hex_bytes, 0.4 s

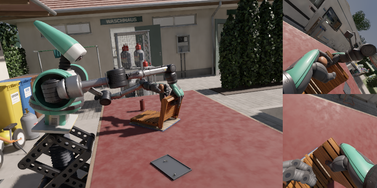R 165 342 1158, -40 88 26, 84 46 -27, 0, tips 20 42 123, 21 55 126, 5 46 124, -12 44 119, -27 84 110. L 116 268 1211, 7 11 -99, -99 -7 -7, 31, tips 15 -21 125, 21 -67 126, 4 -67 125, -12 -68 121, -29 -71 109. Base. Camera 481, -2 22 97, 100 9 0

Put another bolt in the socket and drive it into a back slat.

7FC7FD800800800800FFF8008008008008008007F78158007FE816805800800800800801806800800800BB7800800800800800800800800800800800800800800800800800800
